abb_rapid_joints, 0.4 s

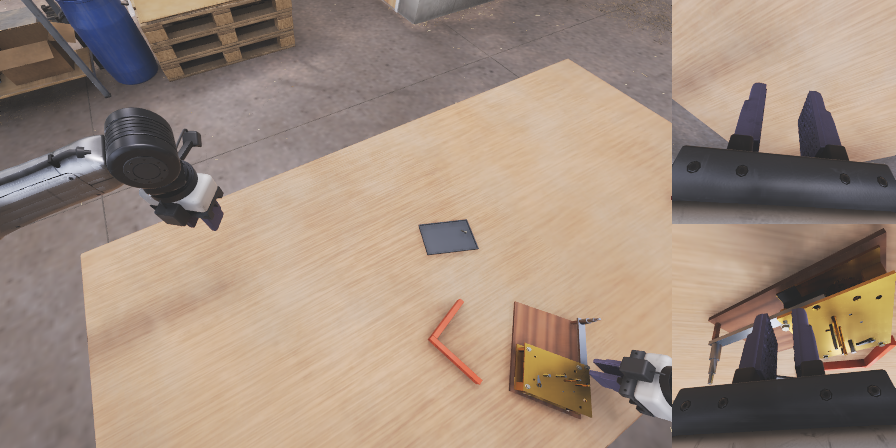R joints 65 109 -108 115 95 -39 -54, 224 -553 69, 18 21 -96, -78 63 0, 18. L joints 88 56 -83 119 92 -95 -124, 451 251 275, 0 1 -100, -12 -99 -1, 32. Torso joints 323. Base. Head 2 62. Camera 224 2 693, 47 2 -88, 3 -100 0
T_ROB_R: MoveAbsJ [65.0,109.3,-107.7,115.3,95.3,-38.5,-54.3], vmax, fine, tool0;
T_ROB_R: g_MoveTo 17.5;
T_ROB_L: MoveAbsJ [88.3,55.5,-83.2,118.8,91.5,-95.4,-123.6], vmax, fine, tool0;
T_ROB_L: g_MoveTo 32.2;
Set_torso [322.7];
Set_base [0.0,0.0,0.0];
Set_head [2.0,62.1];

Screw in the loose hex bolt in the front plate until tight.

T_ROB_R: MoveAbsJ [67.5,113.0,-105.3,117.0,97.1,-43.7,-56.2], vmax, fine, tool0;
T_ROB_R: g_MoveTo 32.3;
T_ROB_L: MoveAbsJ [88.0,55.6,-83.4,118.9,91.2,-95.1,-123.7], vmax, fine, tool0;
Set_torso [326.0];
Set_head [1.8,62.0];
